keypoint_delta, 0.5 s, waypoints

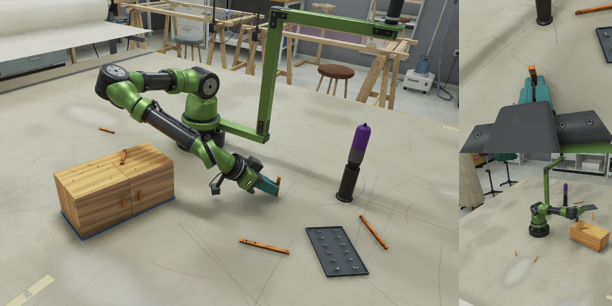R 152 557 774, 79 57 23, 27 0 -96, 8. Camera 1348, 3 51 86, 100 -6 0

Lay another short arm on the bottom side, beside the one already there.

R482441504492515488488515496
